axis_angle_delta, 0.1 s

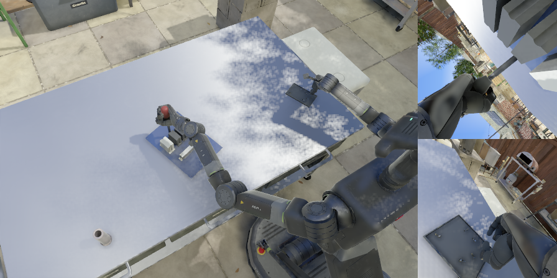R 593 -378 43, 9 2 -100, 62 -78 4, 6, tips 18 32 107, 18 62 108, 7 44 74, -10 40 66, -21 39 59. L 758 462 158, 49 86 -15, -84 51 19, 0, tips 35 -63 103, 20 -36 71, 5 -35 70, -9 -30 66, -21 -29 64. Base. Camera 28 654 1244, 41 -28 -87, -50 -86 4

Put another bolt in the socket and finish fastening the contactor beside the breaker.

right position: 0.0 0.0 0.0; gripper: 0.6; thumb: -0.1 0.1 0.0; index: 0.0 0.0 0.0; middle: 0.0 0.0 0.0; ring: 0.0 0.0 0.0; little: 0.0 0.0 0.0
left position: 0.3 0.0 -0.1; rotation: -0.70 0.65 -0.30 0.1; thumb: -0.1 -0.3 -0.1; index: 0.1 -0.7 -1.5; middle: 0.0 -1.0 -1.5; ring: -0.1 -1.1 -1.1; little: -0.2 -1.2 -1.7
base: 0.0 0.0 0.0
